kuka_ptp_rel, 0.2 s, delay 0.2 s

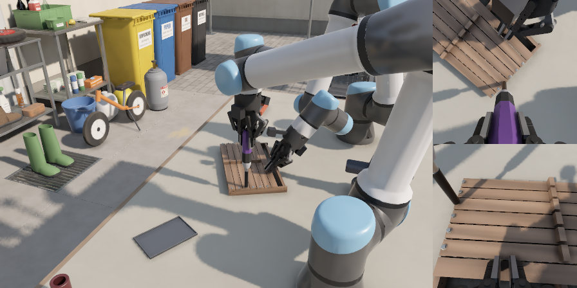R joints 50 21 142 197 102 17, 306 9 812, 52 29 -80, 50 -87 0, 10. L joints 26 -9 120 110 90 96, 358 125 960, -1 1 -100, -94 34 2, 27. Camera 72 1046 1454, 34 -82 -47, -93 -38 -2

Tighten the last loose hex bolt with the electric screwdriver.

R: GRIP(10.0)
L: GRIP(17.4)
